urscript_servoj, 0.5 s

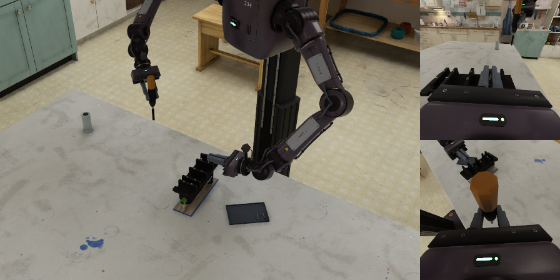R joints 44 81 -79 109 -28 23 39, 407 -220 239, 20 74 -65, 97 -26 0, 28. L joints 9 54 -69 80 13 50 -147, 388 144 144, 42 -90 -7, -91 -42 -7, 6. Torso joints 889. Base. Camera 1302 1258 1332, -50 -62 -61, -78 62 1
servoj([0.7758, 1.4171, -1.3855, 1.8982, -0.4961, 0.4070, 0.6824]) # right
rq_move(191) # right
servoj([0.1597, 0.9342, -1.1975, 1.3926, 0.2223, 0.8734, -2.5688]) # left
rq_move(241) # left
set_torso([0.889])
set_base([0.000, 0.000, 0.0000])

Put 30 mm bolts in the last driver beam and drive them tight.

servoj([0.7757, 1.4185, -1.3851, 1.8988, -0.4954, 0.4096, 0.6843]) # right
rq_move(254) # right
servoj([0.1628, 0.9054, -1.2028, 1.3469, 0.2224, 0.8930, -2.5745]) # left
rq_move(247) # left
set_base([0.000, 0.000, 0.0003])
